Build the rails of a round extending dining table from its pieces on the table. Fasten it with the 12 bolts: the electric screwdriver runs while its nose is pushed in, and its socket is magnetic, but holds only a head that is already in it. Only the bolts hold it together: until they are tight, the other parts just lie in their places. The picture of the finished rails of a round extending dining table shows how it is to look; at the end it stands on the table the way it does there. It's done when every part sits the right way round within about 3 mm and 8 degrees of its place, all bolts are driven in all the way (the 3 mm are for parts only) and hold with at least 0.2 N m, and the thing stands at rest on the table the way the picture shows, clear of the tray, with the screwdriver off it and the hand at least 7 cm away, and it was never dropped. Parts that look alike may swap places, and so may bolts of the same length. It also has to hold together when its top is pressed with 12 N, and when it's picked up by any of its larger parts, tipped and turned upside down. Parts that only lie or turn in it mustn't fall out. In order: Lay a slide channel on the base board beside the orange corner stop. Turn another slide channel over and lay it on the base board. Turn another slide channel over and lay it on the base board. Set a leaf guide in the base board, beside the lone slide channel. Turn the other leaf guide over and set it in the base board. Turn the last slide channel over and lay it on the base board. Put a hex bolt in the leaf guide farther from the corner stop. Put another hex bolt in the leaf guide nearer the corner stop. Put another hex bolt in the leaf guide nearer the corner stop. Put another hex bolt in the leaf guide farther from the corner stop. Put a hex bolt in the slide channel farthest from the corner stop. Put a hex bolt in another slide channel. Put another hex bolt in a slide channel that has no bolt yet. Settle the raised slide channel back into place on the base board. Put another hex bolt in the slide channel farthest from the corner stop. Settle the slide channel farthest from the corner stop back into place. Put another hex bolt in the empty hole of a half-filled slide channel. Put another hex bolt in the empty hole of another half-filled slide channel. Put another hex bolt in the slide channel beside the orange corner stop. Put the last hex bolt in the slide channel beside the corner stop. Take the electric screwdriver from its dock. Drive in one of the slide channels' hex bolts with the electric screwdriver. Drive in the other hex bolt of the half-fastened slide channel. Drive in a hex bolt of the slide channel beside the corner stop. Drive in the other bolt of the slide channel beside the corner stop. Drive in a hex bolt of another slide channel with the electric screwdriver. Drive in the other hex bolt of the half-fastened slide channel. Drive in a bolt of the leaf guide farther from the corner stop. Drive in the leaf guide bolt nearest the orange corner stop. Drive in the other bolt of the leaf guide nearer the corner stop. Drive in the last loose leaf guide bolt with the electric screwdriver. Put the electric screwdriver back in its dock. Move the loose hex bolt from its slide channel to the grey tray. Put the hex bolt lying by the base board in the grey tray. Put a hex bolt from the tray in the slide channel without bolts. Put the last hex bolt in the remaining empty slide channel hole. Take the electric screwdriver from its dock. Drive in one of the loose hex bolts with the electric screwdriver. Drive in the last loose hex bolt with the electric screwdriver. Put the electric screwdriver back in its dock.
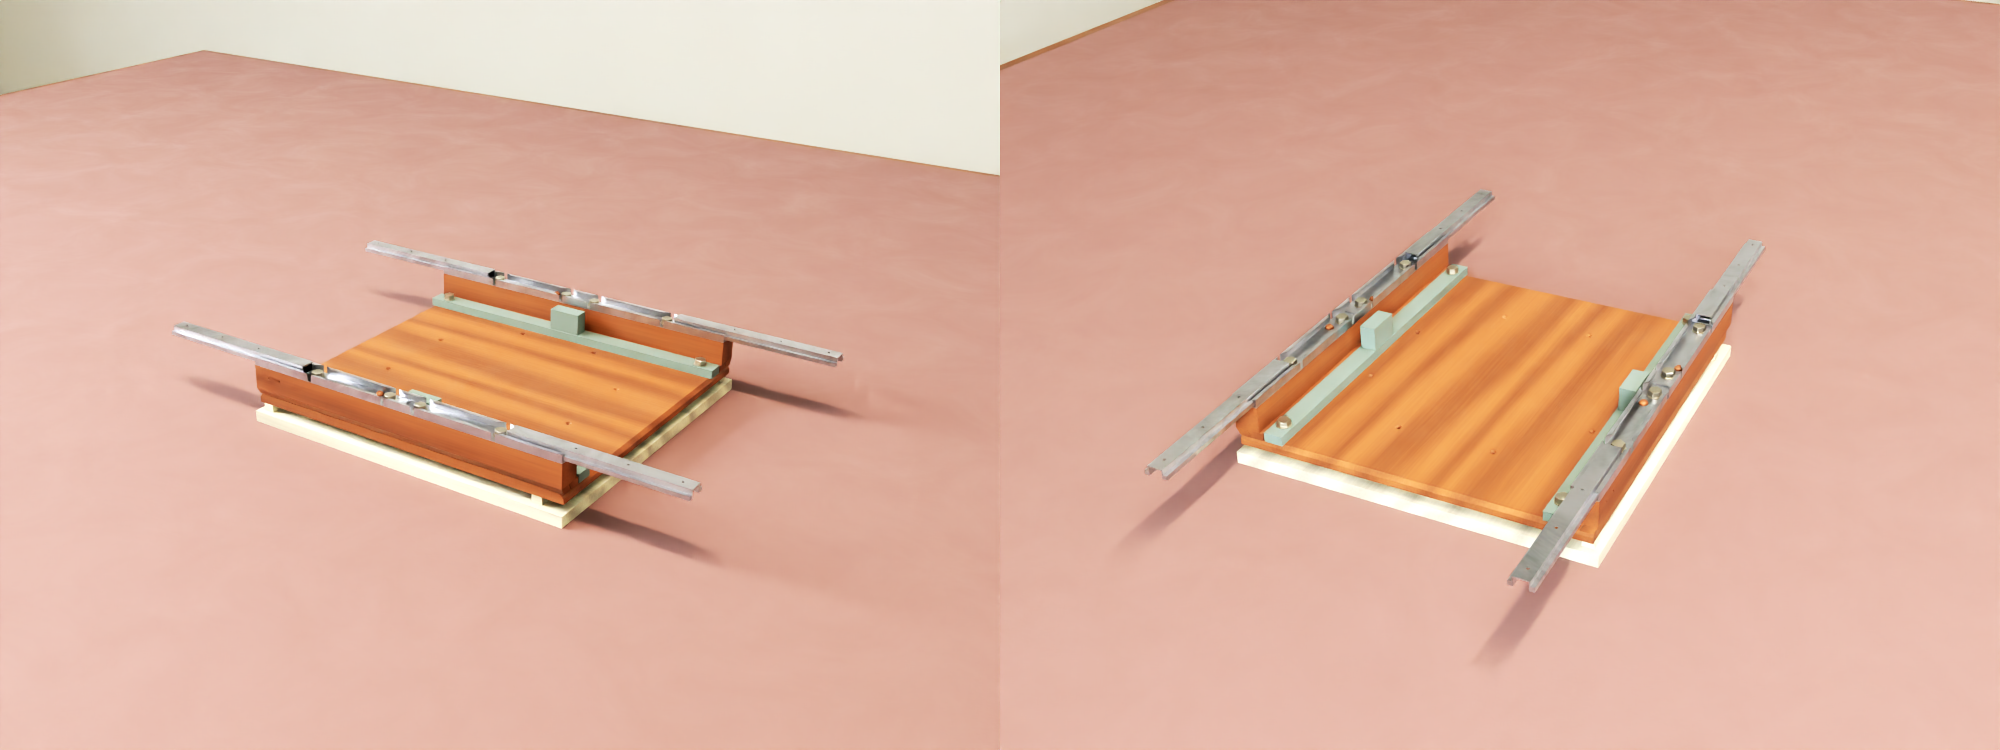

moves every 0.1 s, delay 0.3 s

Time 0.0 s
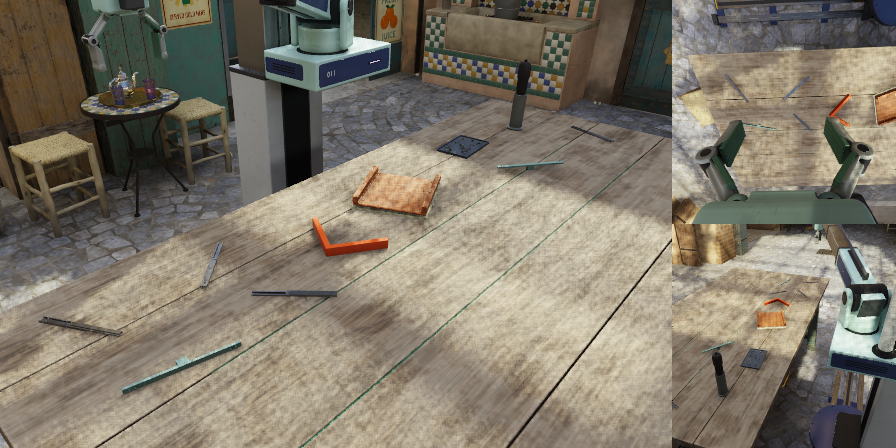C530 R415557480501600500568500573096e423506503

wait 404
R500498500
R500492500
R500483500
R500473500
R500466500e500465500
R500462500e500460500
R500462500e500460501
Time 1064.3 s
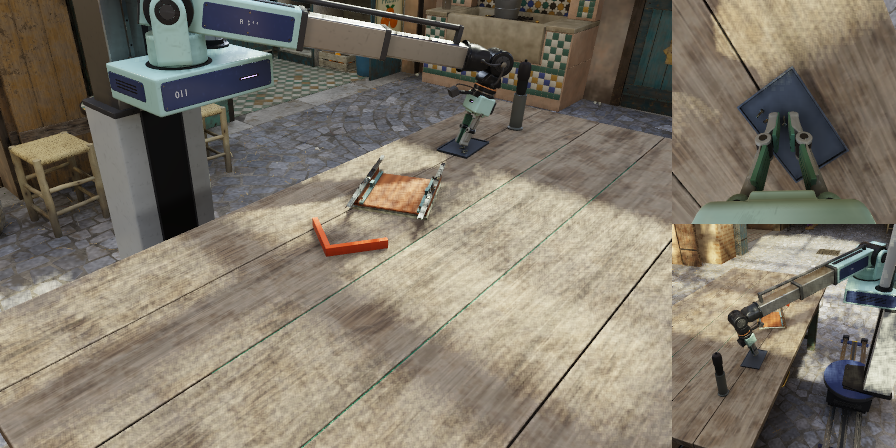C530 R591646625468594489468500595011e586587627

hold
hold
hold
hold
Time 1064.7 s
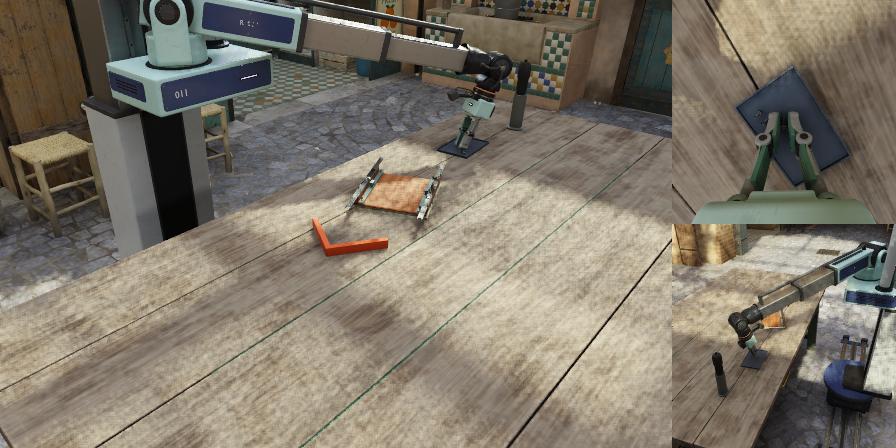C530 R591648625468594489466500594011e586589628

hold
hold
hold
hold
hold
R500500500500500500495
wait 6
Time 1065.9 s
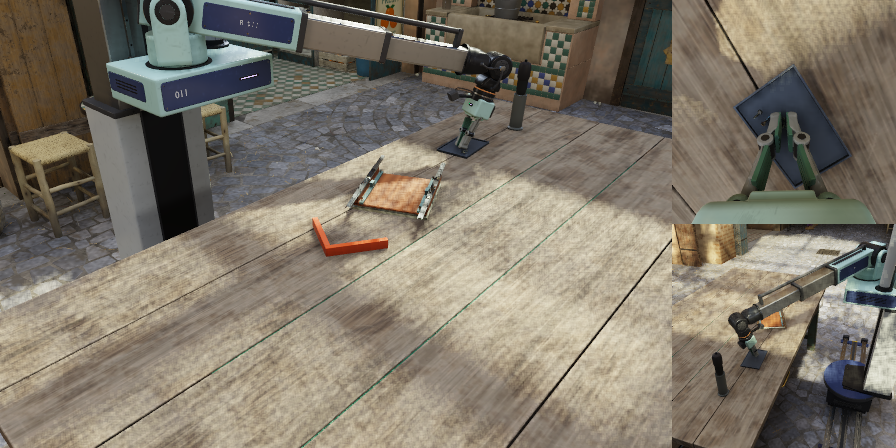C530 R591648625468594489466500594006e586590628

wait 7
R500495500500498500500
R500489500500496500500
R500488500500491500500
R500492499499485500500
R501497499499480500500
R501500499500478500500
R501500500500477500500
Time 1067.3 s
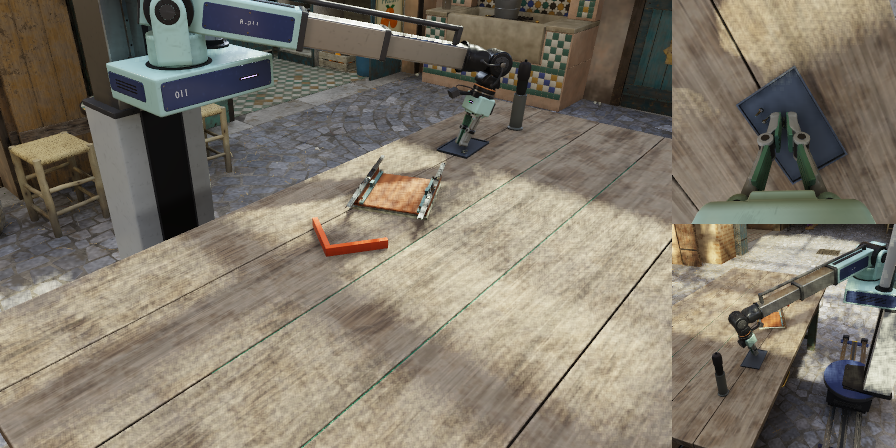C530 R591646625469594488463500593006e585587628

R500500500500477500500
R500500501500476500500
R500500500500476500500
R501500500500476500500
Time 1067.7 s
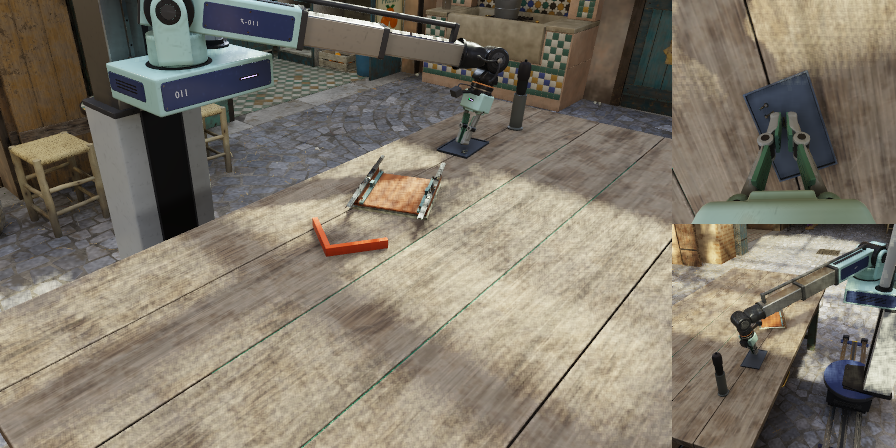C530 R591645625472594480442500582006e583587632

R501500500499477500500
R501500500500477500500
R501500500500477500500
R501500500500477500500
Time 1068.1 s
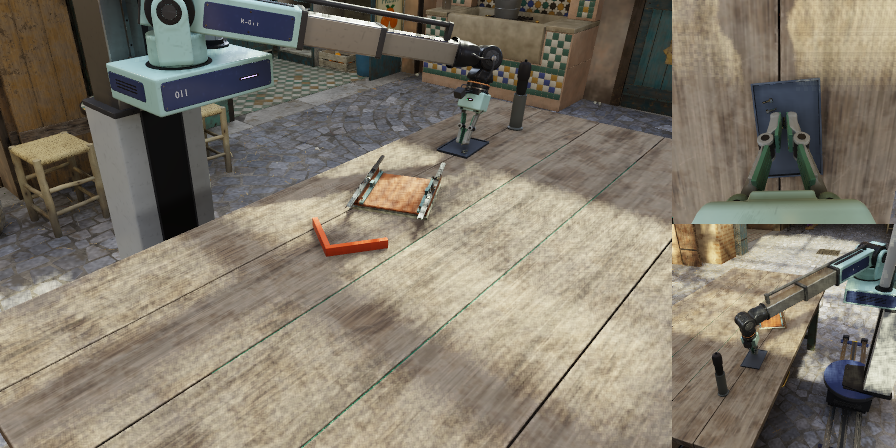C530 R591645625479594474422500563006e580587635

R501500501500476500500
R501500501500476500500
R501500500500477500500
R501500500500478500500
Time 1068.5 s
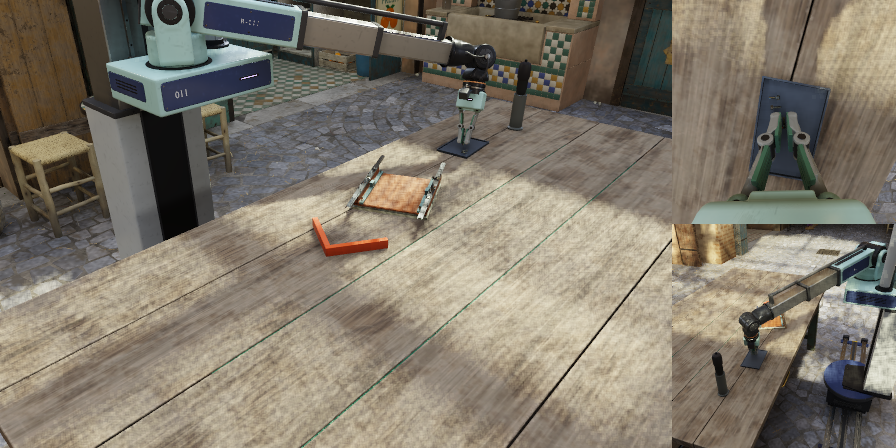C530 R592645625486594469409500540006e576587637

R501500500500478500500
R501500500500480500500
R501500500500482500500
R500502500500487500500
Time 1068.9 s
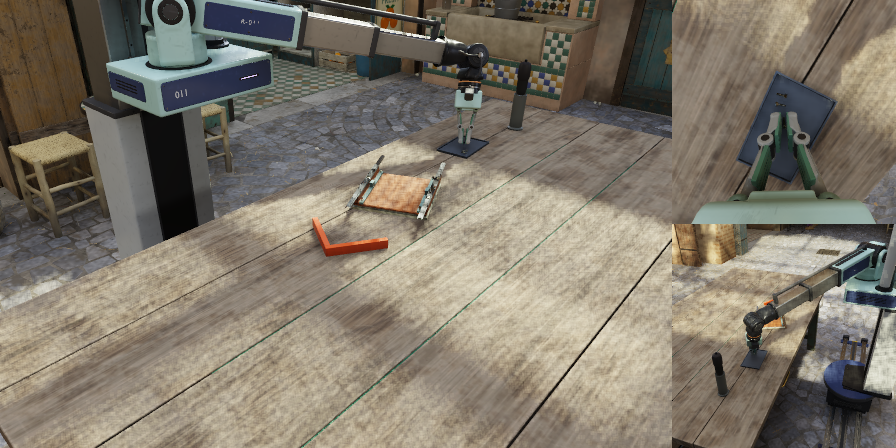C530 R592645625495594467401500515006e572587639

R500505501500490500500
R500508500
R500509500
R500507500
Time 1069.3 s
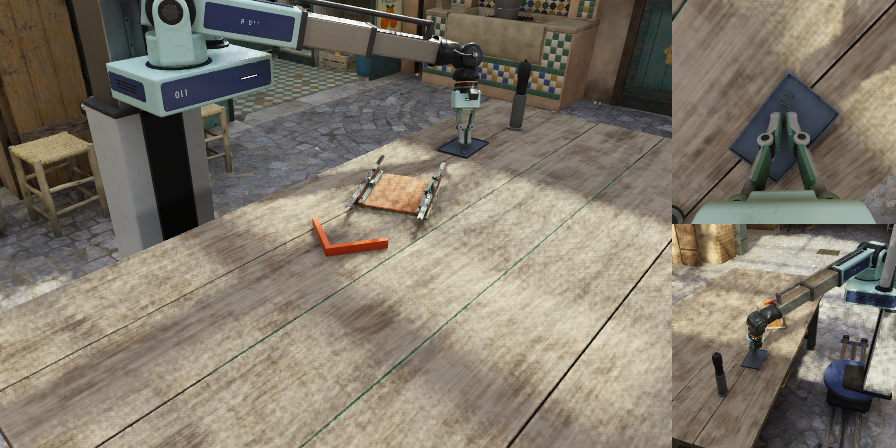C530 R592645625502594466400500493006e568587639

R500504500500499500506
hold
hold
hold
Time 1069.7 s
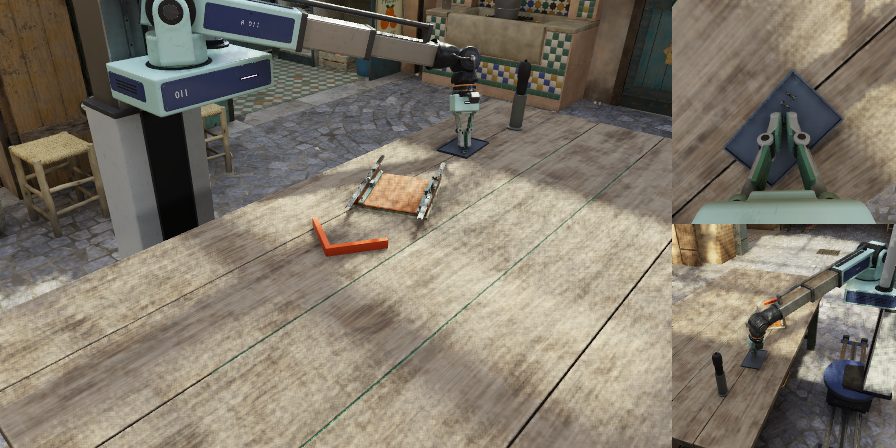C530 R592648625504594466401500489006e567589639

hold
hold
hold
hold
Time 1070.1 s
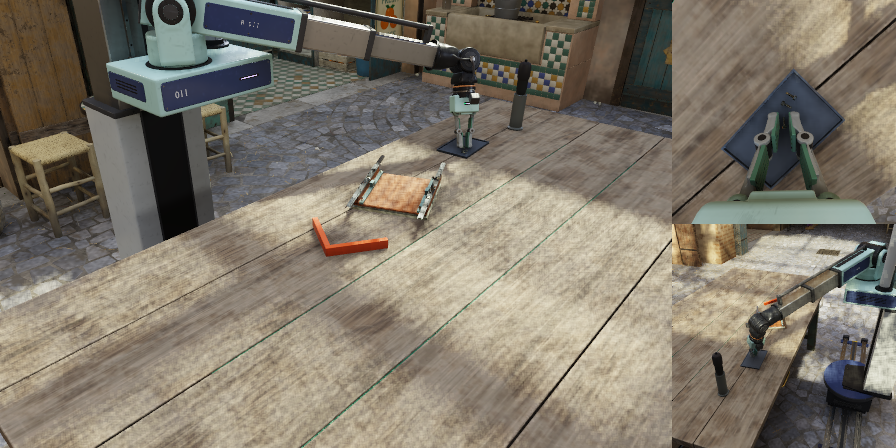C530 R592648625504594467401500488012e567589639

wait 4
R500500500499500500500
R500497501497500499500
R500495501494500499500
R500494502489500498500
R500496502484501498500
R500498503480501498500
R500499503478500498500
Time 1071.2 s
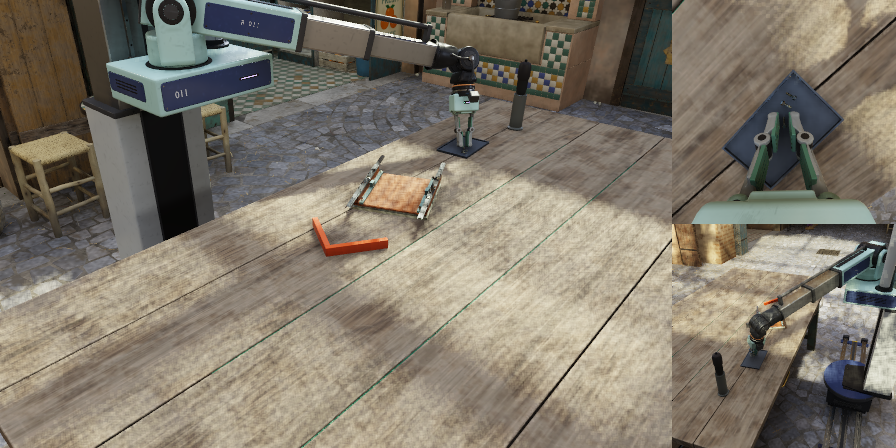C530 R592647625505593463401500488012e567589640

R500499503478500497500
R500499503477500497500
R500499504477500497500
R500499504477500497500
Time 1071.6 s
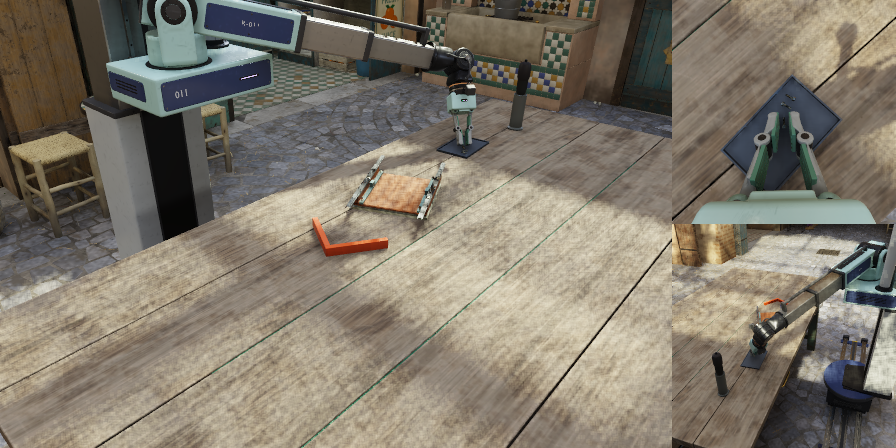C530 R592646626506582444401500488012e566593650

R500498504478500497500
R499498503478500497500
R499499504480500498500
R500499503481500498500
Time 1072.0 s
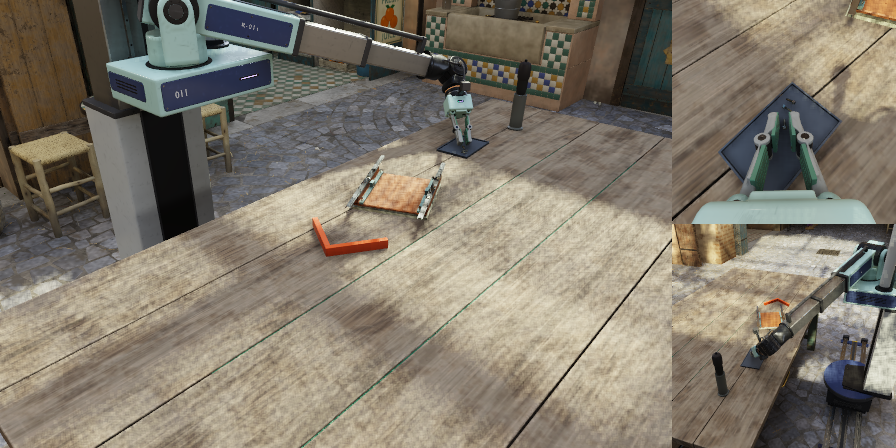C530 R592646627509565424401500488012e565601661

R500499503484500498500
R500499503487500498500
R500499502490500498500
R499500501493500499500
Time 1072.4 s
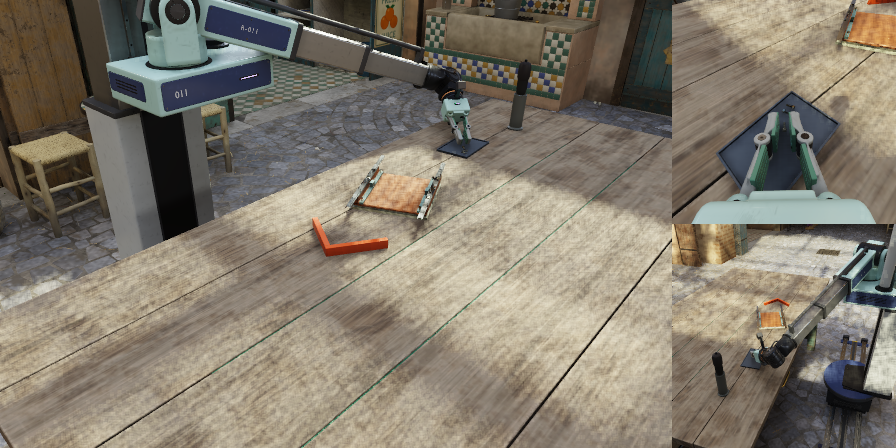C530 R592646628510546412401500488012e565610668

hold
R499500500498500500500
hold
hold
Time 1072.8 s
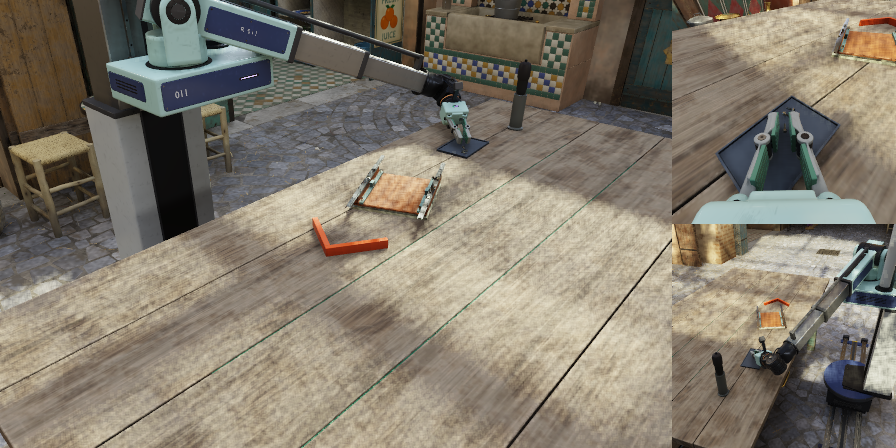C530 R592645628511535407401500488012e565617672

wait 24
R501501500
R501502500500498500500
R500504500500497500500
R499506500500496500500
R500507501
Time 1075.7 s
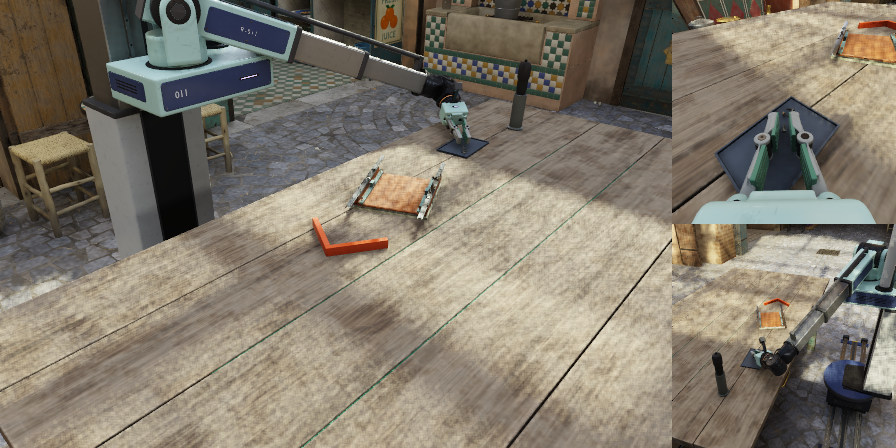C530 R592645628511534407401500488012e565617672

R500508500
R500506500
R500504500
R500502500
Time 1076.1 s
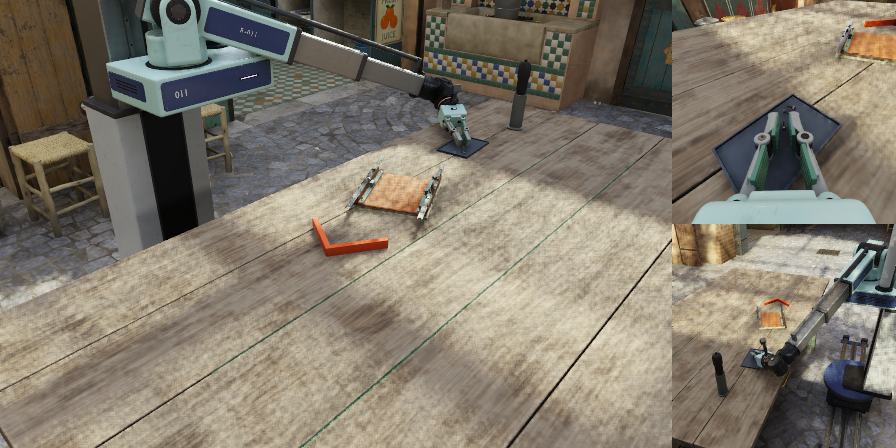C530 R592647628515534407401500484012e563619672

hold
hold
hold
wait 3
R500501500500500500495
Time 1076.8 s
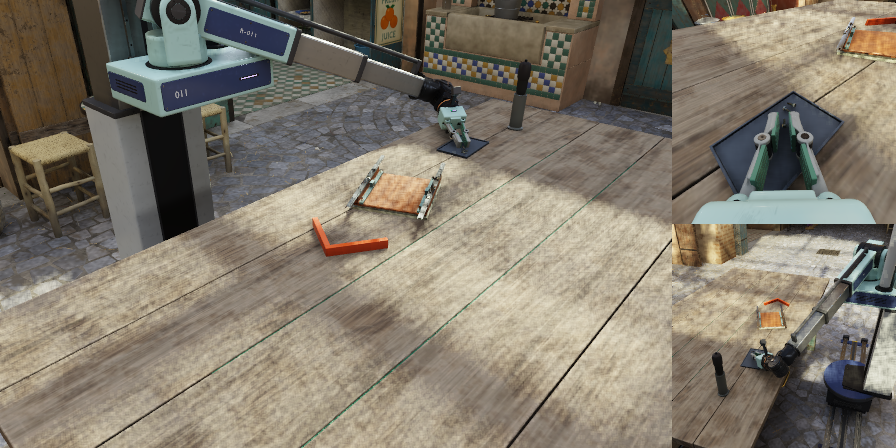C530 R592649628515534407401500484012e563620672

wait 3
R500499500
hold
hold
R500501500
R500501500
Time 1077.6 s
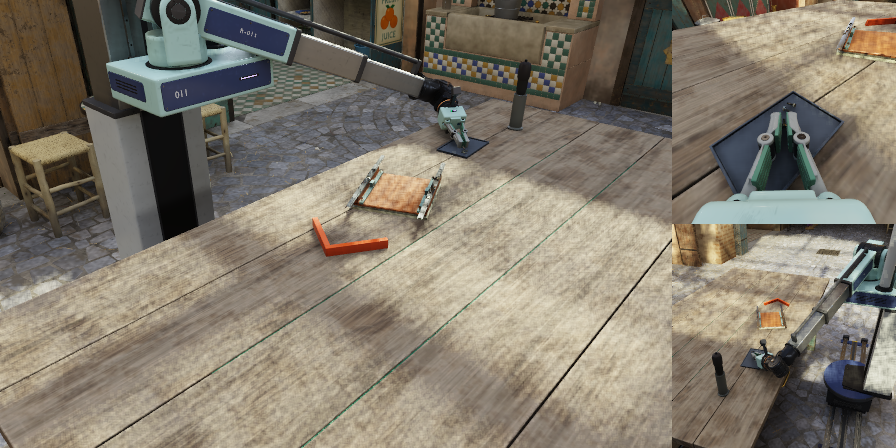C530 R592649628515534407401500484006e563620672

hold
hold
hold
hold
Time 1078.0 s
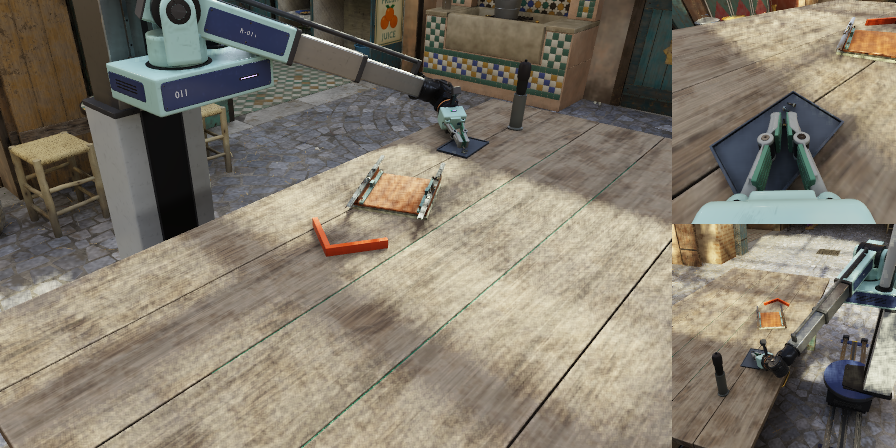C530 R592649628515534407401500484006e563620672

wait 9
R500497500
R499488500
R497474498501500500500
R491460493504502501500
R483453485508503501500
R472460474514506502500
R463473466518507502500
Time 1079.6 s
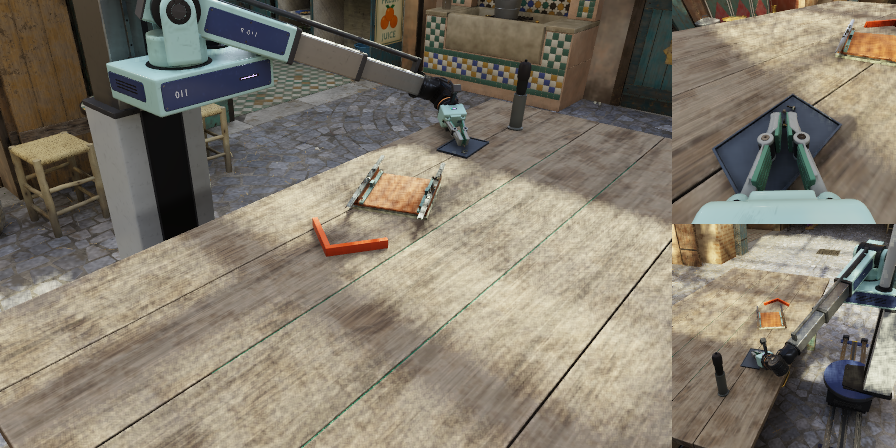C530 R592646628515534407401500484006e562617672

R458487462521508502500
R456496462522509502500
R456500462522509501500
R456501461522509501500
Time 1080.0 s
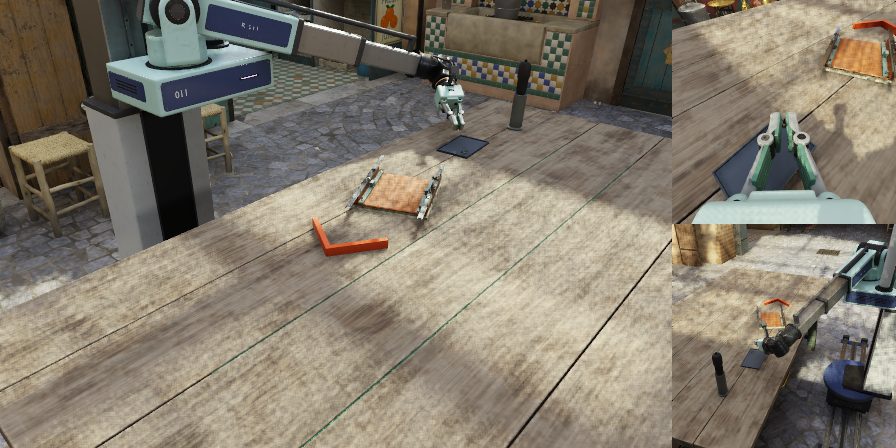C530 R584632622509547412401500490006e557599663

R456502461522509500500
R457501461522509499500
R457502461522509499500
R457501461522509498500
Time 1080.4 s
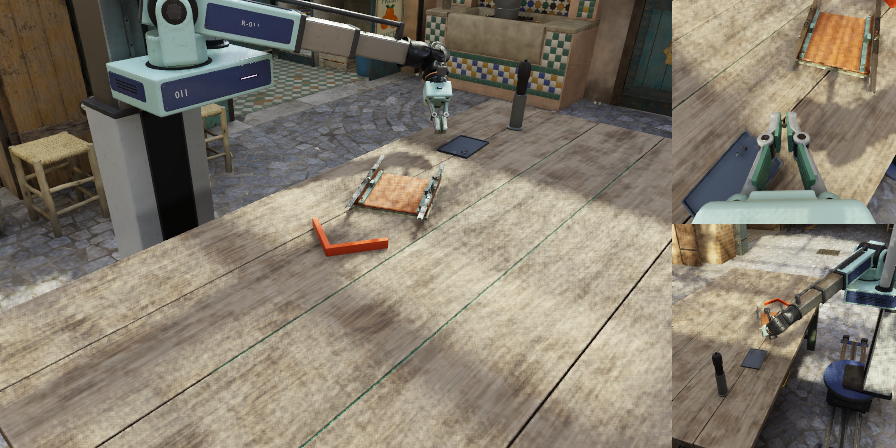C530 R569632609500567426400500500006e546588644

R457501461522509498500
R456501461522509497500
R456501461522509497500
R456501462522509496500
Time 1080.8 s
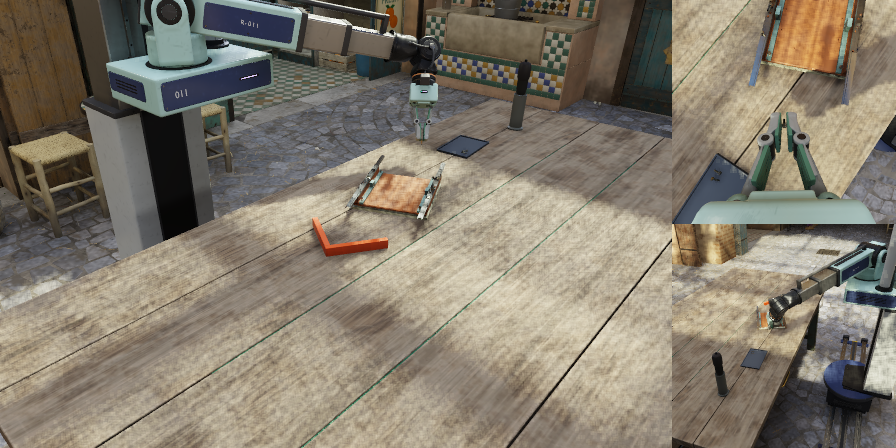C530 R555632596495583445400500510006e535580623

R457501462522509495500
R458501463521508495500
R460501464519508495500
R465502468517507495500
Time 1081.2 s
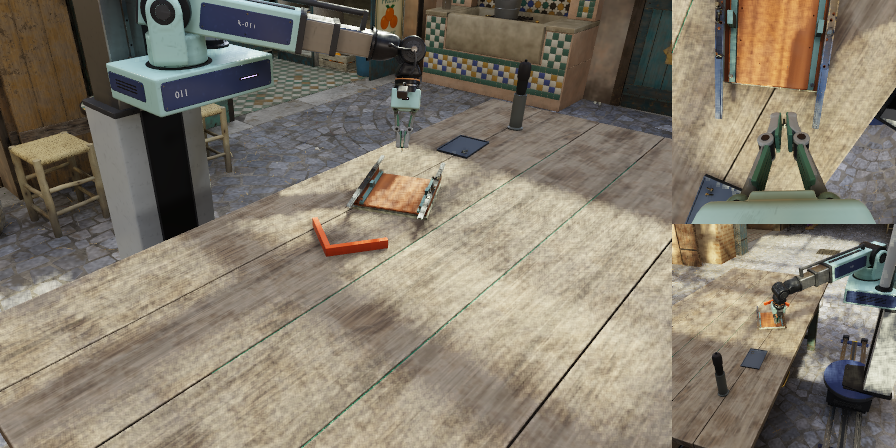C530 R541632583494595469402500520006e520574601

R472506475513506496500
R481510483509504497500
R489513491505502499500
R495513496
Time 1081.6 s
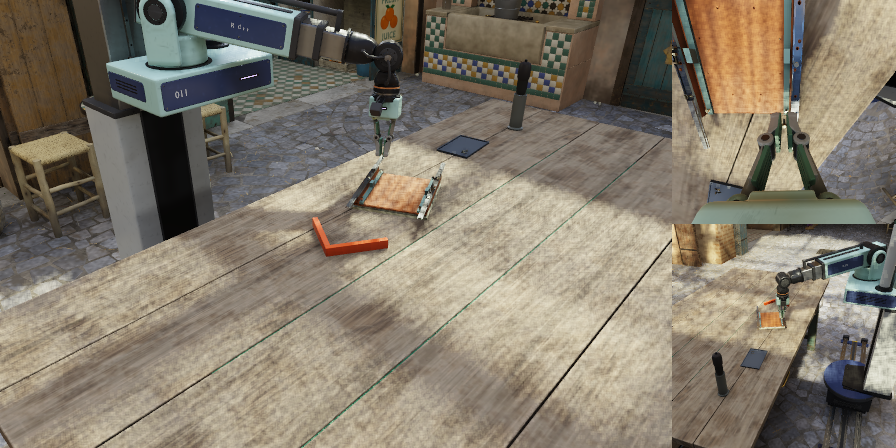C530 R528633572498600492404500529006e505571581

R498509498
hold
R500501500
hold
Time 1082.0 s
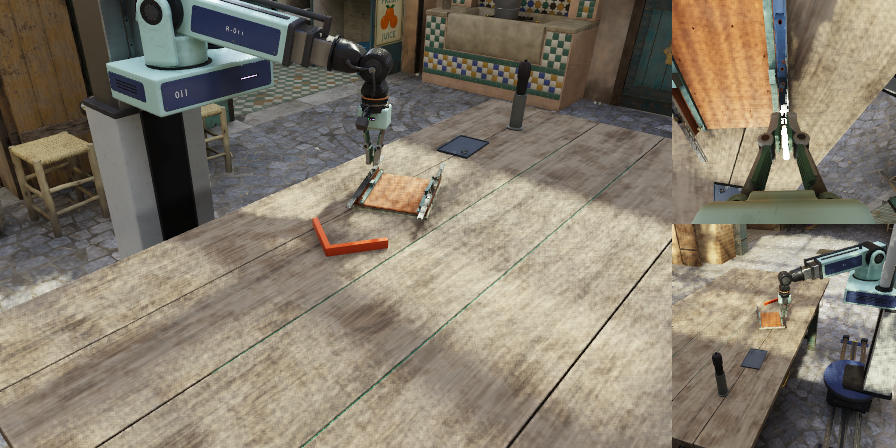C530 R523636567500600500405500533006e499574574

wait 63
R500501500
R500502500
R500503500
R500503500
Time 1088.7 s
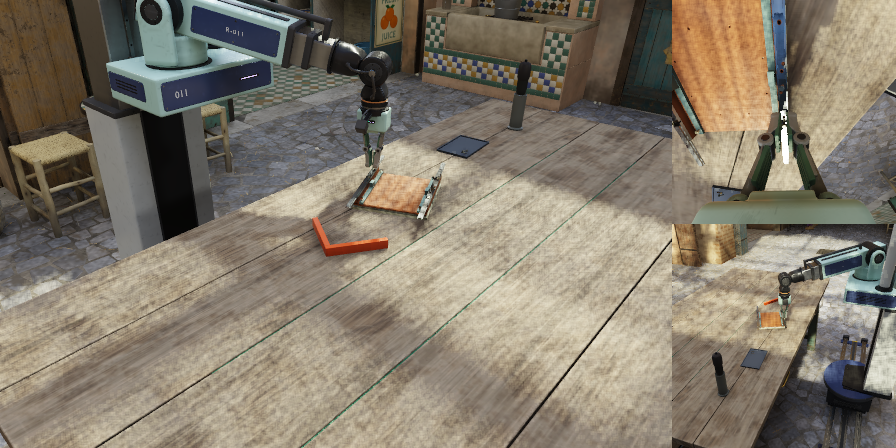C530 R522637567500600500405500533006e499575574

hold
hold
hold
hold
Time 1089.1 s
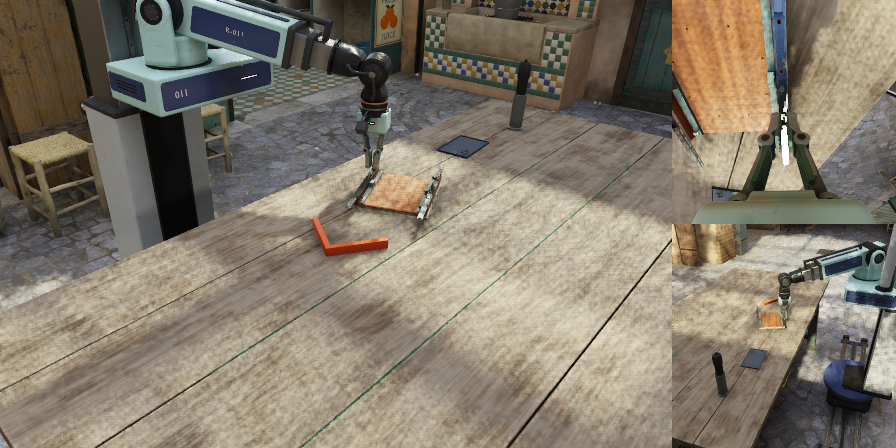C530 R522638567500600500405500533006e499575574

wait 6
R500501500
hold
R500503500
R500504500
R500504500
R500504501
hold
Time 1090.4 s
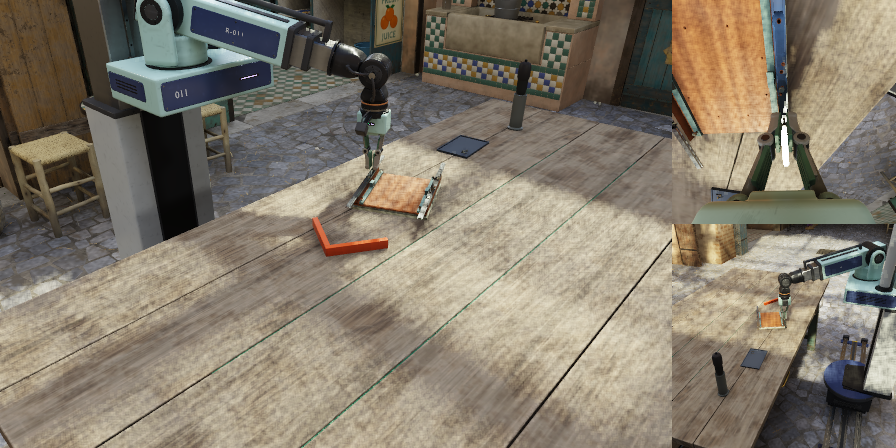C530 R522639567500600500405500533006e499576574

hold
hold
hold
hold
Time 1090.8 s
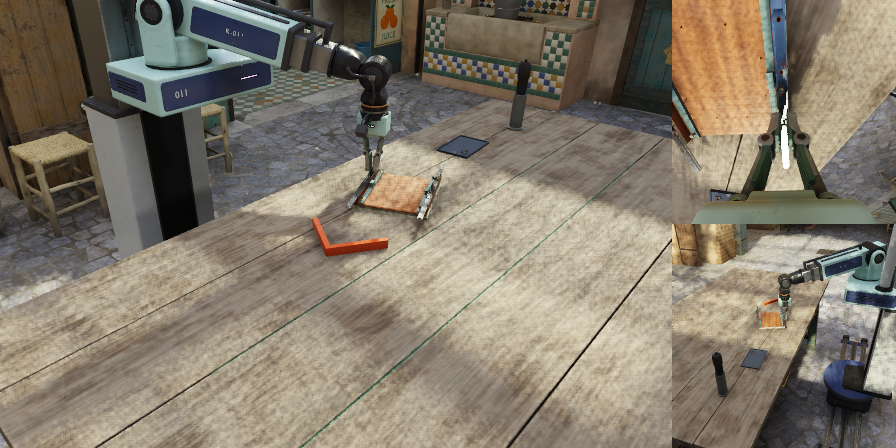C530 R522640567500600500405500533006e500577574

hold
hold
hold
hold
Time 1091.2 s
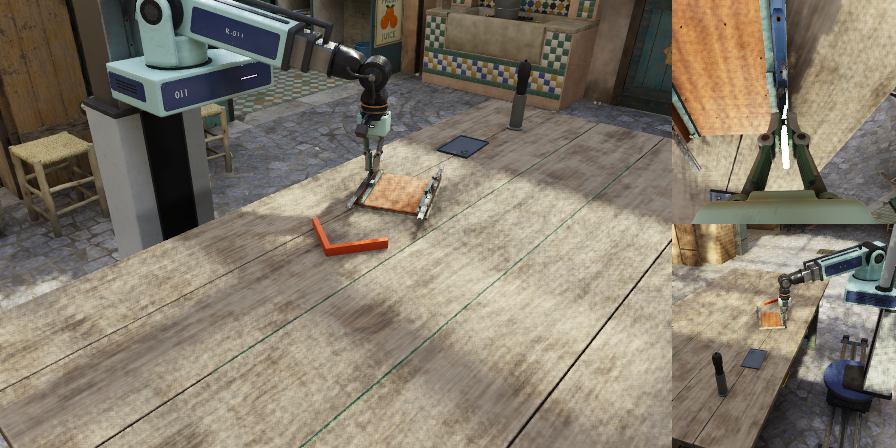C530 R522640567500600500405500533006e500577574

hold
R500500500500504500500
R500501500500507500500
hold
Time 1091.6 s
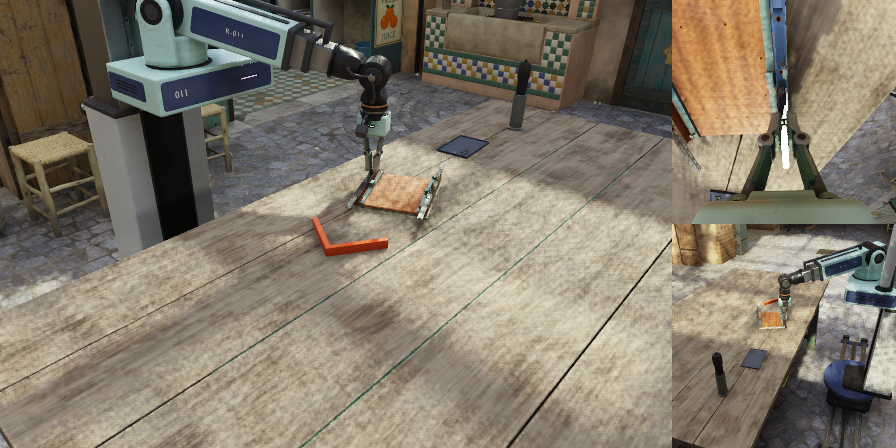C530 R522640567500600500405500533006e500577574

R500502500500504500500
hold
hold
hold
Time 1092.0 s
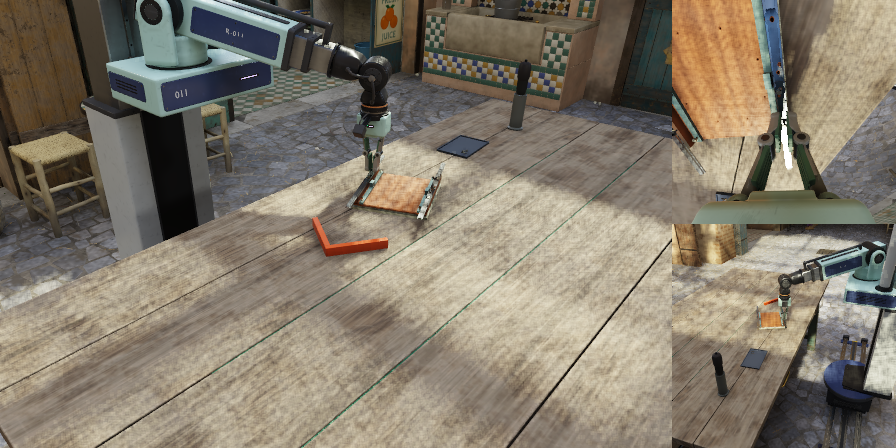C530 R522640567500600500408500538006e499577574

hold
hold
hold
hold
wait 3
